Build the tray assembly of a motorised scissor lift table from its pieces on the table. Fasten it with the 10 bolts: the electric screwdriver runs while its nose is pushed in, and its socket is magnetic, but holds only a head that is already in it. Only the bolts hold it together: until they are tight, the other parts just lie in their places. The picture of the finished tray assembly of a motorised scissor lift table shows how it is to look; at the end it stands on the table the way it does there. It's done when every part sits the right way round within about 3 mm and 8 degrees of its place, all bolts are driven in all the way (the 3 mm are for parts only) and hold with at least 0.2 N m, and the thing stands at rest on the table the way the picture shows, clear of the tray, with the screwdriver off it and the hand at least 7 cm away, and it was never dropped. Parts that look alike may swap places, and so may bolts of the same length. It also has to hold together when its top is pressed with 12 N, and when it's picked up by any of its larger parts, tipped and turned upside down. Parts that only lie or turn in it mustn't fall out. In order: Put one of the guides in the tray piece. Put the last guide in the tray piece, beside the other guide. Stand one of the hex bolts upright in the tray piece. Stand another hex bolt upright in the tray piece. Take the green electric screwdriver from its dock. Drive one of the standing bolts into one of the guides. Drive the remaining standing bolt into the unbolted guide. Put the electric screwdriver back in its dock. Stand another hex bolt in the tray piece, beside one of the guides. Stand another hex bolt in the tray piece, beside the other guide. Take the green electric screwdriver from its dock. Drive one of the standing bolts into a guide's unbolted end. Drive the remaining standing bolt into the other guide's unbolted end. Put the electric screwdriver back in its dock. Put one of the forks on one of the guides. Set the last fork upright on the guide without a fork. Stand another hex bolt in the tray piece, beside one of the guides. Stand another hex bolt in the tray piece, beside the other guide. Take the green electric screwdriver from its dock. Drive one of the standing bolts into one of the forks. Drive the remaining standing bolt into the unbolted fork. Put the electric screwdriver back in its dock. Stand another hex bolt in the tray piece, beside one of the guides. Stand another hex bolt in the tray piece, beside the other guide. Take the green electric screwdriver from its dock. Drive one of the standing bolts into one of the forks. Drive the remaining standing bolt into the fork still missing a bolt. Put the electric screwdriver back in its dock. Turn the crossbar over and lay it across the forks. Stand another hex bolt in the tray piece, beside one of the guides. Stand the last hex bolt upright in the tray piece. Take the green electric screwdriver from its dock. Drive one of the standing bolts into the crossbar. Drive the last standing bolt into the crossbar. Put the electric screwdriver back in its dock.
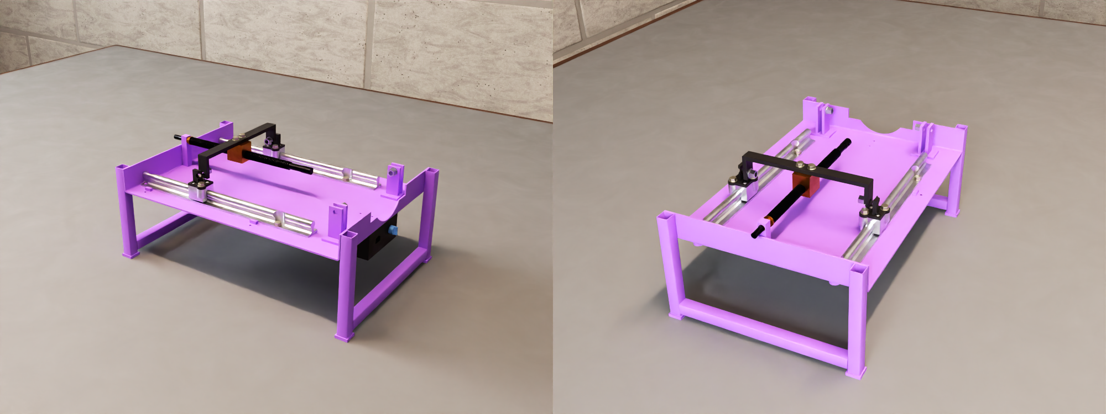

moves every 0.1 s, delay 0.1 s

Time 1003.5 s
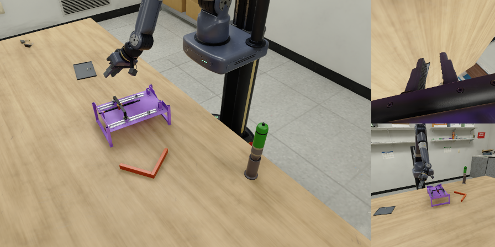C543 R423676517436575516436459435025e483553526

R487504524493516497500
R486504523493517497500
R487505524493517497500
R488505523493517497500
R487505523493517497500
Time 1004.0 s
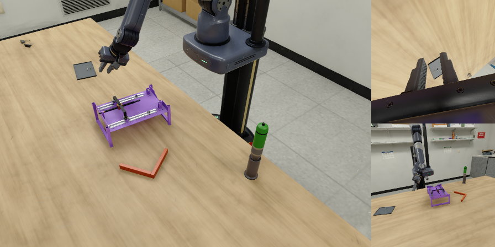C543 R415679529447581524417456465025e476554533

R487504524493516497500
R488504524493516497500
R488505523493517497500
R488506522493517497500
R488504522493516497500
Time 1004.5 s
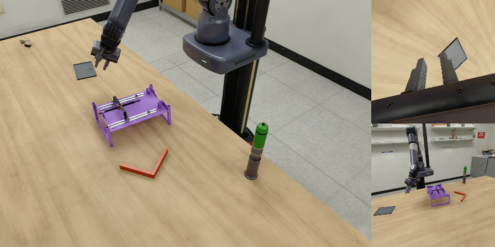C543 R408682542460587527409459499025e470557541

R488504523493516497500
R489505523493517497500
R489507522493517497500
R488507522493516497500
R487508522493516497500
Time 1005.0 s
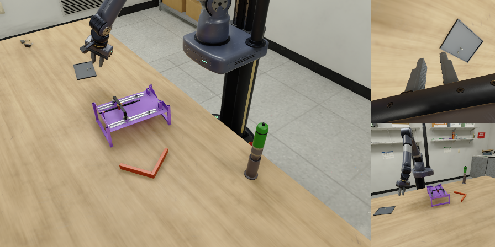C543 R401686554474593526412466533025e463561550

R488509521493517497500
R488512521493517497500
R488512522493517498500
R488513522493516498500
R488513521493516497500
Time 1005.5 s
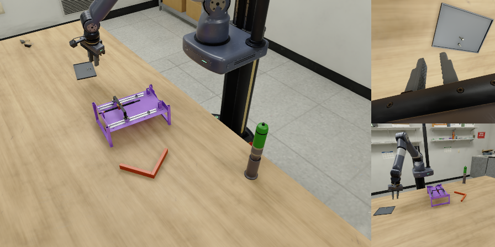C543 R394692566486597519426477563025e456570559

R488514520493517497500
R488515520493517497500
R488516520493516497500
R488516520493516498500
R488515520493516498500
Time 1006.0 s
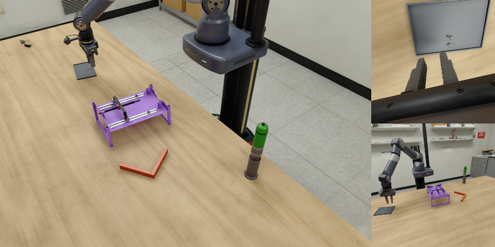C543 R387701577497600508449491586025e450583570

R488514519493515498500
R490512516494513498500
R495508511497509499500
R498504506499504500500
hold
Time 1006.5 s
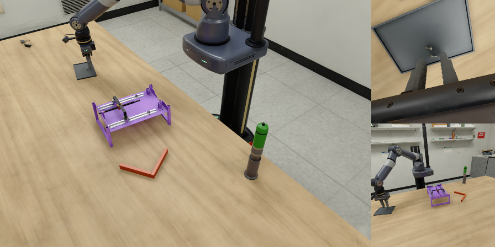C543 R383707584501600500468500595025e447593577

R501500500500500500500
hold
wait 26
R500500500
R500502499499500500492
R501505499
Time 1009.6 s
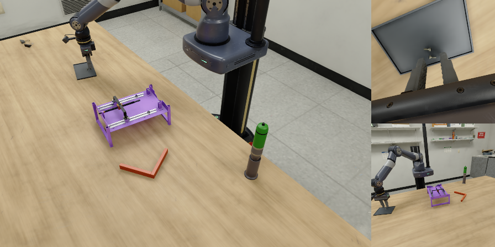C543 R383707584501600500468500595025e446594577

R500506500500500501500
R500505500
R501504500
R501503500
R501502500
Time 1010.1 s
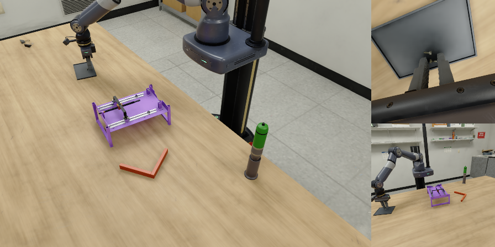C543 R383711584500600500467500595017e446596577

hold
hold
R501499500500500500483
hold
hold
